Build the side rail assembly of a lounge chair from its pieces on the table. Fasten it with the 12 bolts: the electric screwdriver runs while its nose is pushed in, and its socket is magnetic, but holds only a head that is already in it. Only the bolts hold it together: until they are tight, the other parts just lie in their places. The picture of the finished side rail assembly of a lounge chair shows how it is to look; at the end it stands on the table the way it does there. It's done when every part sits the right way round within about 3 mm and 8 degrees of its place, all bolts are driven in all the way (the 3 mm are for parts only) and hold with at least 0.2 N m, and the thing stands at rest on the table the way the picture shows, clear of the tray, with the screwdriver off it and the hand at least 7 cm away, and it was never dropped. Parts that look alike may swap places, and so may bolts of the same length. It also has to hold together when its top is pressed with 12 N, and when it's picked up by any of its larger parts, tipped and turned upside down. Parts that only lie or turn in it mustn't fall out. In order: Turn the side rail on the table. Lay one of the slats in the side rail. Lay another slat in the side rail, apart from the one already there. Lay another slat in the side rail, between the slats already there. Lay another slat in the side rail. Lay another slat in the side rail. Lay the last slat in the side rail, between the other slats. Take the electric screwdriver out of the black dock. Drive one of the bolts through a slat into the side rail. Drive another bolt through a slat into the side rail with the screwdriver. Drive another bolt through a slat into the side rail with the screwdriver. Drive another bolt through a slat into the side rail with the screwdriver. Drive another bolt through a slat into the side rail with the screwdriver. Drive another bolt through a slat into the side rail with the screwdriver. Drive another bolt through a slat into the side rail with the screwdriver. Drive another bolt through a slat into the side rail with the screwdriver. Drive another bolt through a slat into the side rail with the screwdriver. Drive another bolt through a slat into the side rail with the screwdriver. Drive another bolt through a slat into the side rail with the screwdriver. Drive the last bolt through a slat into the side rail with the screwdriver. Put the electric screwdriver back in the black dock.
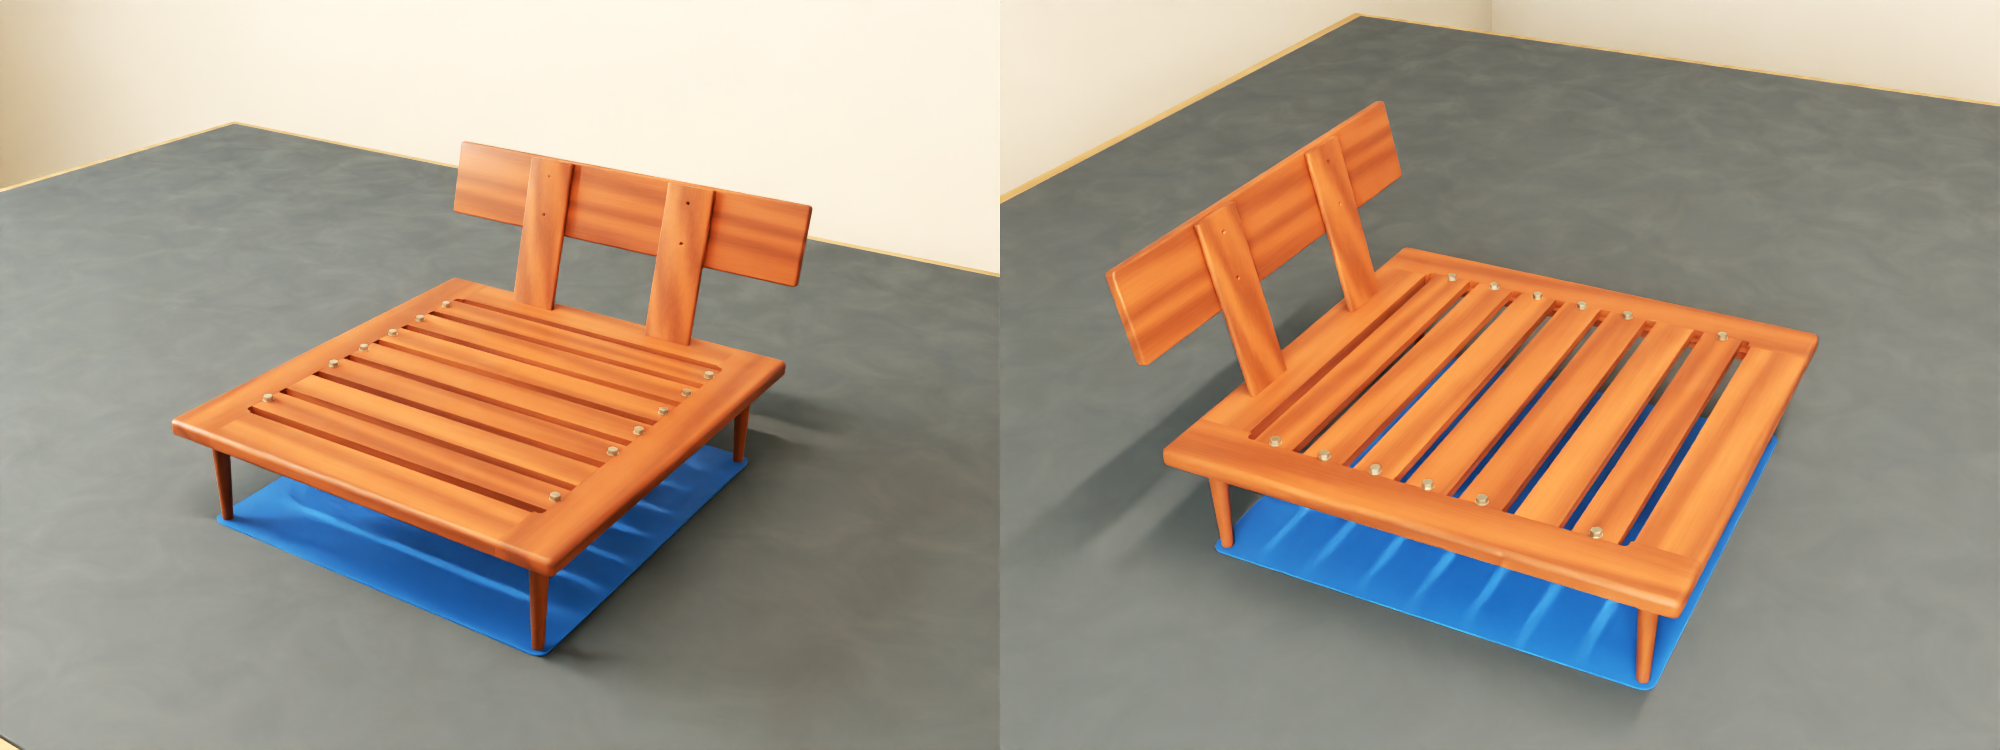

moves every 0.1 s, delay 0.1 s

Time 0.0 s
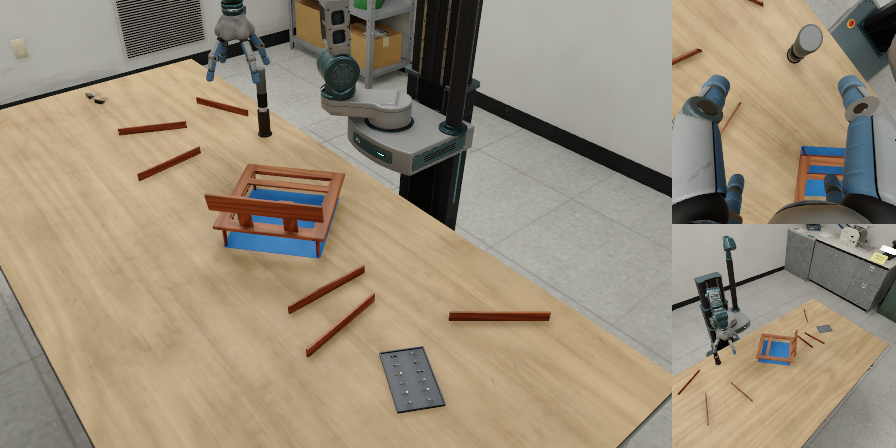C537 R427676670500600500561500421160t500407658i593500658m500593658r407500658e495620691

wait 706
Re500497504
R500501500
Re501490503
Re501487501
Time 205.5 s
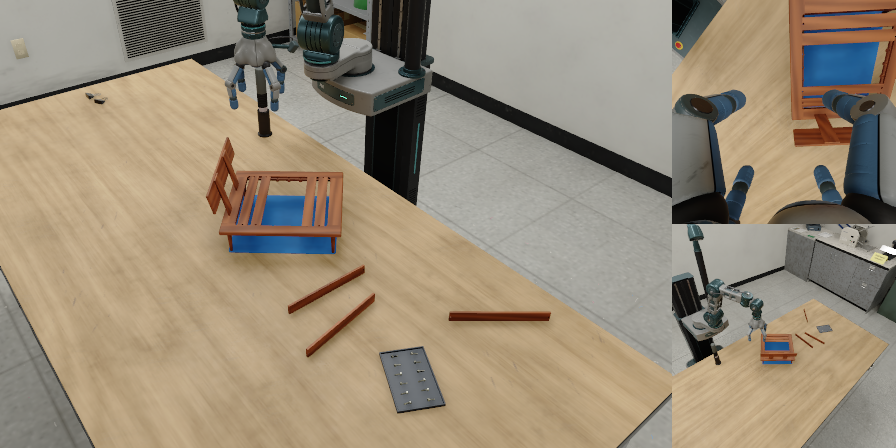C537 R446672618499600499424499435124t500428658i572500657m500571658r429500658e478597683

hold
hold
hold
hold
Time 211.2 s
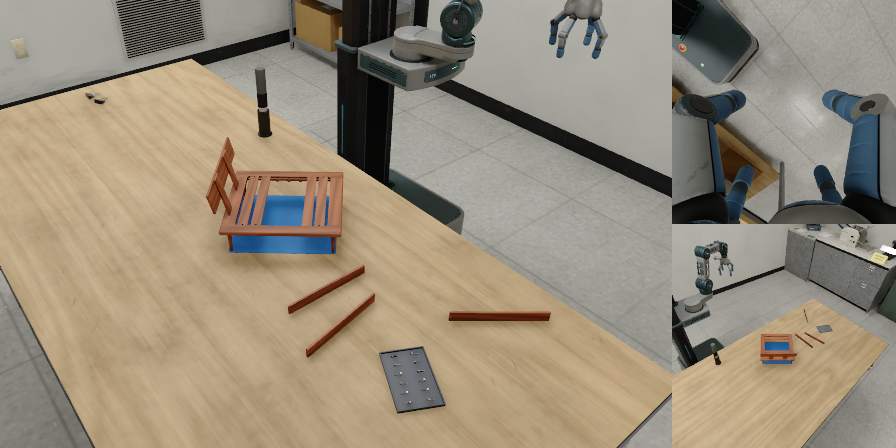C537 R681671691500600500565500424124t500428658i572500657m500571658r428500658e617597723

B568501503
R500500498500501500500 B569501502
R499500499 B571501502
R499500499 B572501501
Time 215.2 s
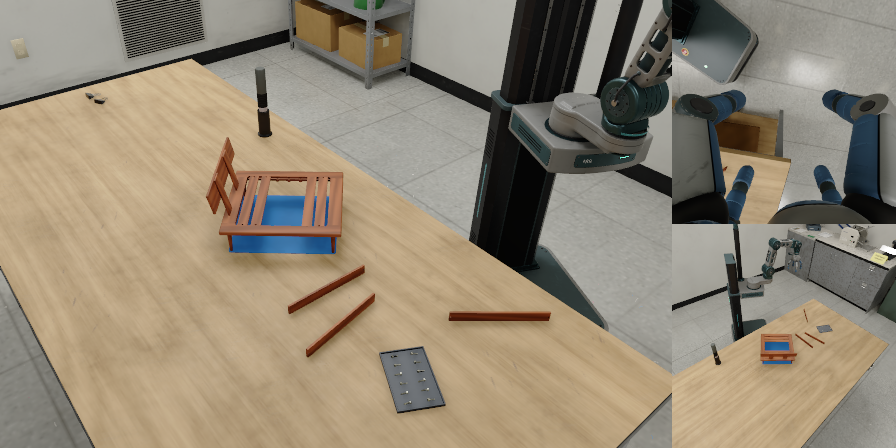C537 R706671502500600500501500400124t500428658i572500657m500571658r428500658e679597569

R493500498500501500500 B524498415
R496500499500501500500 B525498416
R498500500 B525498414
R498500500 B525498415
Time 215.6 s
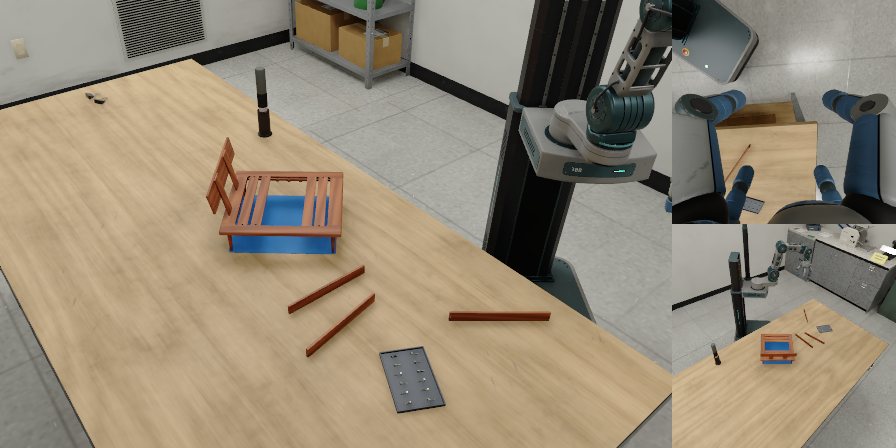C537 R668671484500600500474500403124t500428658i572500657m500571658r428500658e660597555

B524498415
R501499500 B524498417
R503500500 B524498420
R504500499500499500500 B523498423
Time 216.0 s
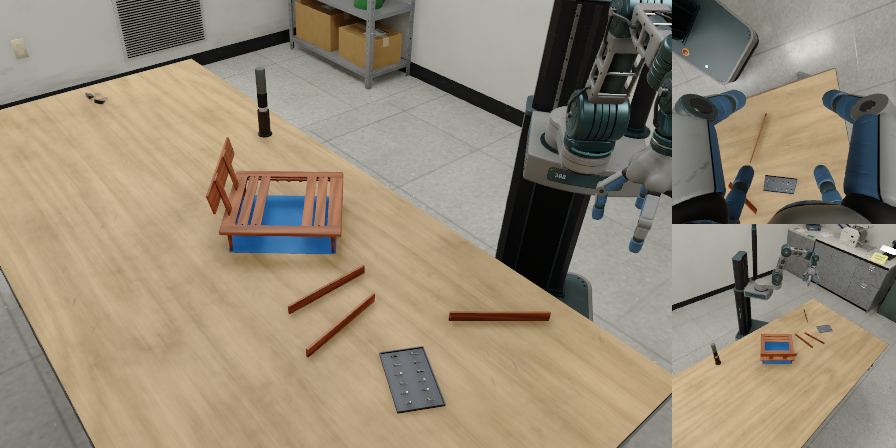C537 R629671476500600500451500413124t500428658i572500657m500571658r428500658e639597547

R505500499 B522498425
R506499500500499500500 B521498429
R507500499500498500500 B520498434
R509500497 B519498439
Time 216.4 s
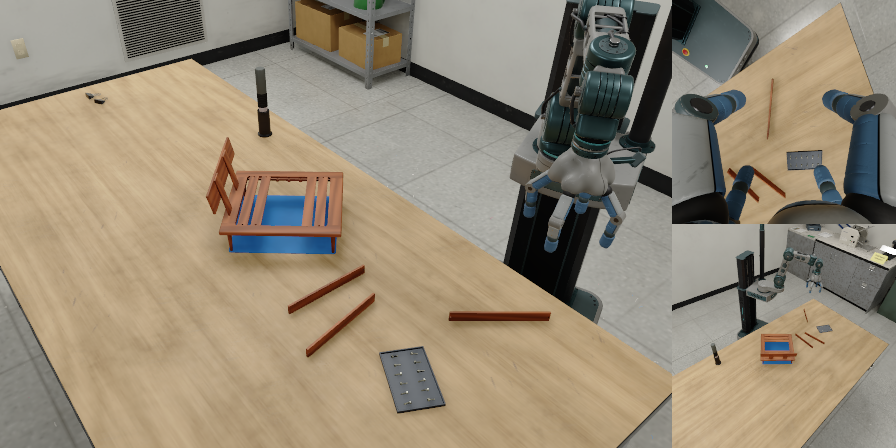C537 R600671476500600500436500423124t500428658i572500657m500571658r428500658e625597544

R510500496499498500500 B517498444
R510500496499498500500 B515499449
R511499496500497500500 B514499454
R511499495500497500500 B512499459
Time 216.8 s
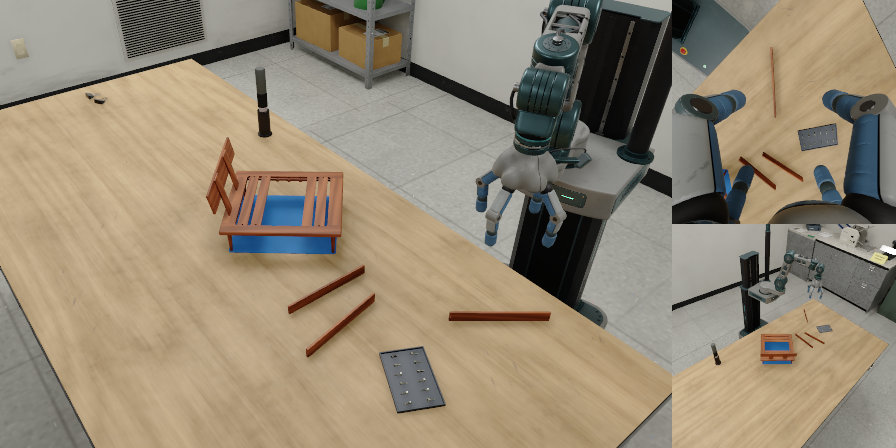C537 R576671479500600500425500433124t500428658i572500657m500571658r428500658e608597543

R510500494500498500500 B510499465
R512500494500498500500 B508499472
R513500493500497500500 B506499479
R513500492500496500500 B504499485
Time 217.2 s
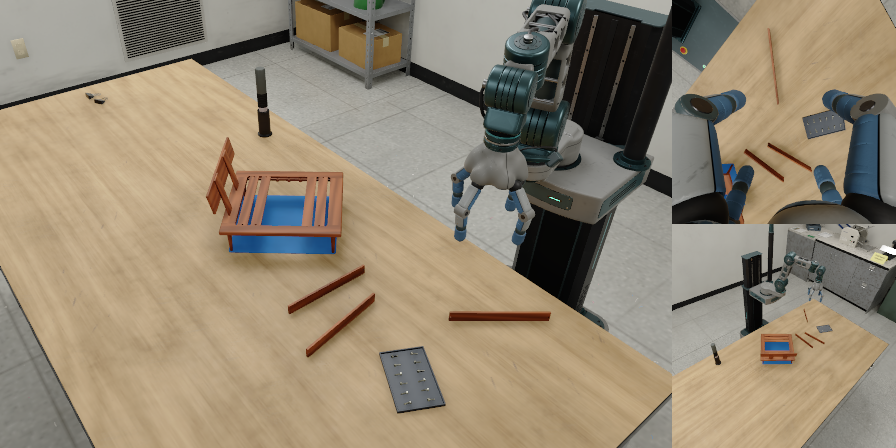C537 R567671480500600500422500437124t500428658i572500657m500571658r428500658e602597543

R513499492500497500500 B503499491
R513499492500497500500
R512500493500497500500
R509500495
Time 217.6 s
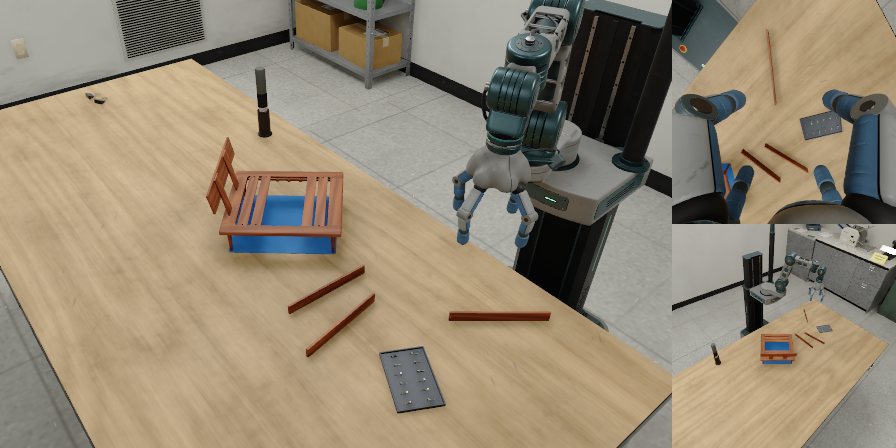C537 R570671478500600500424500435124t500428658i572500657m500571658r428500658e602597542

R505500497500499500500
hold
hold
hold
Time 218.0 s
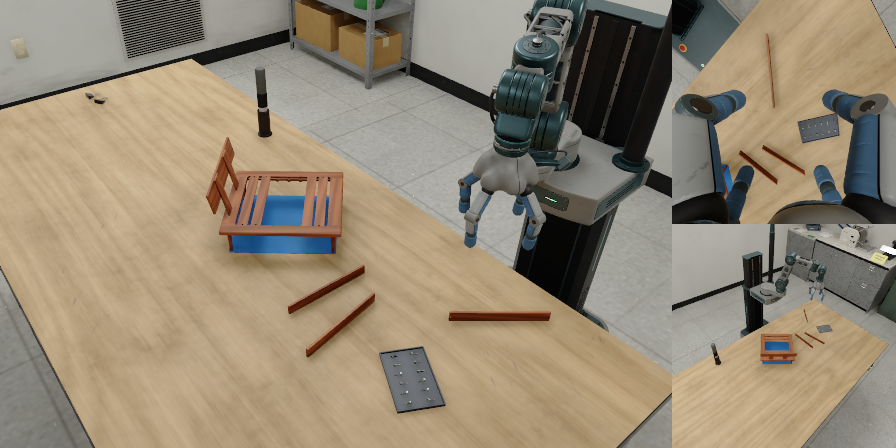C537 R571671477500600500425500434124t500428658i572500657m500571658r428500658e602597541

hold
R500500500
hold
B500500500
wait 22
B503500500
B512500500
B524500501
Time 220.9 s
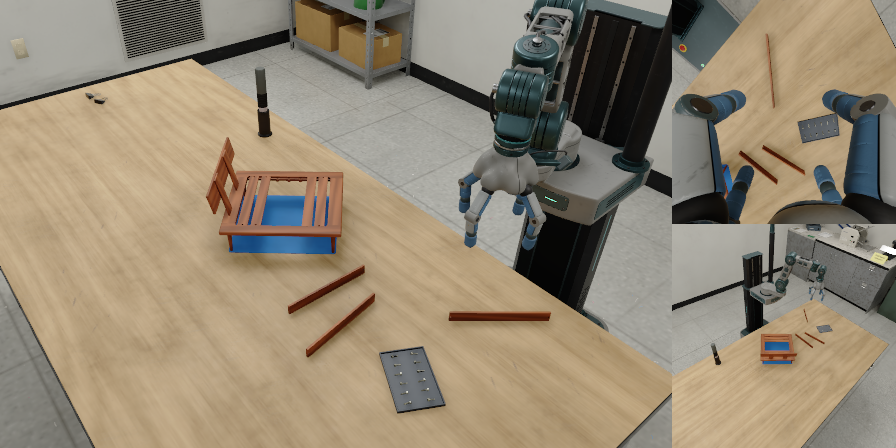C537 R570671477500600500424500434124t500428658i572500657m500571658r428500658e600597540

R499501498 B528500503
R501501498 B519500504
R504499500500499500500
hold
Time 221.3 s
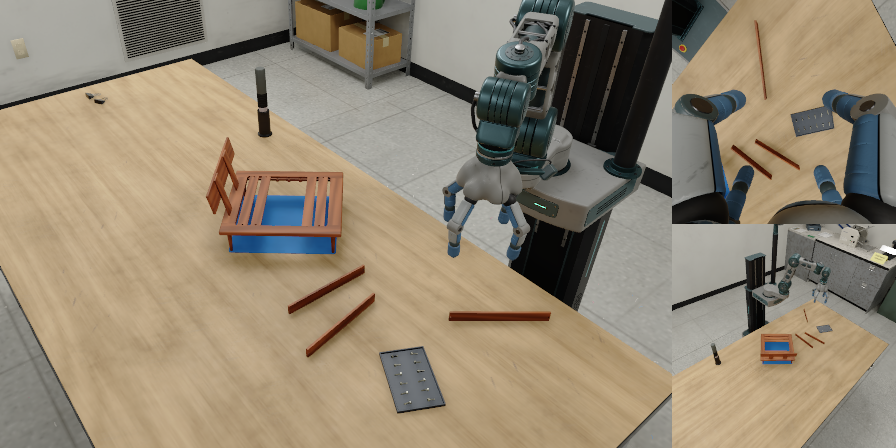C537 R563671470500600500424500435124t500428658i572500657m500571658r428500658e595597535

R499499501
R495501501500501500500
R496500502
hold
